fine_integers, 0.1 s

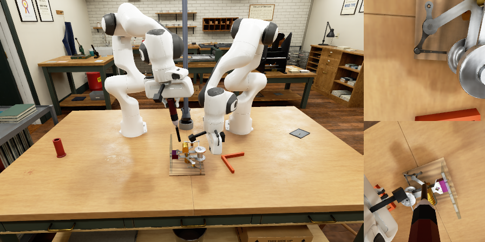R 497 -80 365, -1 16 -99, -39 -91 -15, 28. L 493 98 138, -1 0 -100, -100 -6 1, 9. Camera 1300 -54 674, -90 2 -43, 2 100 -1
49680,-8044,36503,-29221,5893,628,2827,49306,9758,13776,22806,-21436,-134,897

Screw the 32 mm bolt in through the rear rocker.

48462,-2743,35990,-28325,7443,1063,0,52948,13692,13376,23056,-21212,-69,948
